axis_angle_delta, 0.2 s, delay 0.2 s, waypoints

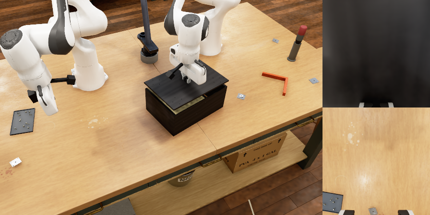R 443 -558 269, 0 17 -99, 100 -3 0, 50. L 434 -7 180, 1 1 -100, -98 -20 -1, 8. Camera 1279 -528 998, -64 30 -71, 42 91 0

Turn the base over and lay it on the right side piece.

right position: -0.1 -5.1 -4.8; rotation: -0.15 0.14 -0.98 17.6
left position: 0.0 0.1 -0.7; rotation: 0.46 0.22 -0.86 0.2; gripper: 0.0
